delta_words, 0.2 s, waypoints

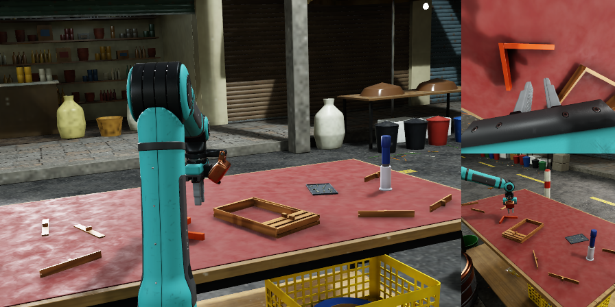R -119 438 1568, 1 100 0, 21 0 98, 24. Base. Camera 532, -1 19 98, 100 5 0

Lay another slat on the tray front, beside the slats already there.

R left 66 down 1 away 3 ccw 9 tipleft 1 B500500500
